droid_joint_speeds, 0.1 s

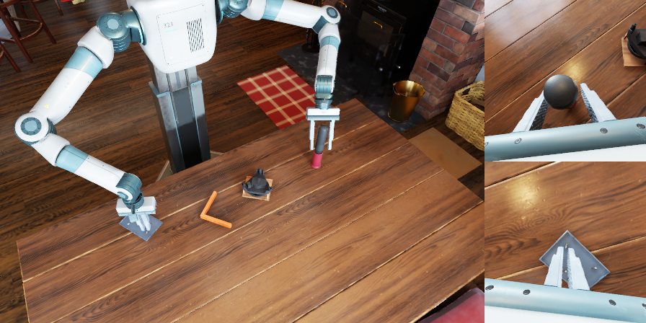R joints 54 60 -87 99 -113 66 69, 508 -402 38, -1 0 -100, -43 -90 0, 9. L joints 39 69 -66 111 57 -45 16, 570 375 130, 44 -25 -86, -50 -87 0, 64. Torso joints 835. Base. Camera 1318 -409 1220, -58 31 -75, 49 87 -2

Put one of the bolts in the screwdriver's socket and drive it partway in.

[0.00, 0.00, 0.00, 0.00, 0.00, 0.00, 0.00, 0.92, -0.01, 0.01, 0.00, -0.02, 0.05, 0.04, -0.03, 0.81, 0.000, 0.000, 0.000, 0.00]
